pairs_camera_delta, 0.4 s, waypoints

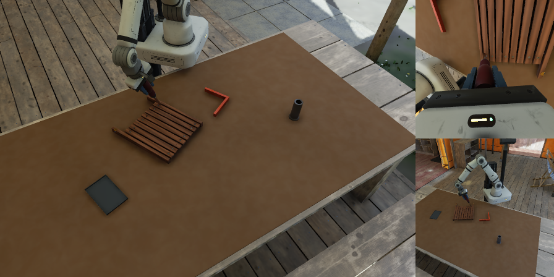R -247 -209 1322, 19 34 92, -51 84 -20, 34. Base. Camera 1849, 1 -62 -78

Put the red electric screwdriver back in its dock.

position x=+90 y=-26 z=-17 rotation rx=-5.8 ry=-3.0 rz=+2.4 grip=-34 | base forward=+0 left=+0 turn_left=+0.0
